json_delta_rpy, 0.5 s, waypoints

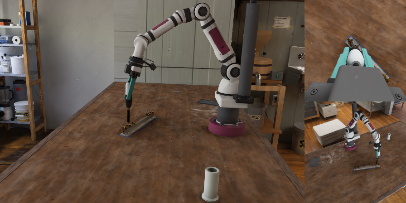R 463 106 176, 23 8 -97, 37 -93 1, 30. Camera 251 1308 470, 8 -96 -25, -100 -9 2

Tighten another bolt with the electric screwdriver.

{"arm": {"position": {"x": -0.5, "y": -0.2, "z": -9.3}, "grip": 0.25}}
